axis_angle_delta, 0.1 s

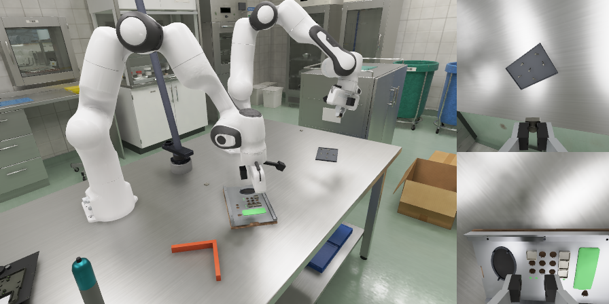R 432 14 68, 0 10 -100, 76 -65 -7, 24. L 463 627 189, 0 -35 -94, 23 91 -34, 9. Camera 964 -655 585, -64 65 -41, 73 69 -5

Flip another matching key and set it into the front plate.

right position: 0.4 -0.8 2.2; rotation: 0.96 0.07 -0.27 11.1
left position: 0.0 -4.5 2.9; rotation: -0.99 0.01 -0.15 6.6; gripper: 0.0
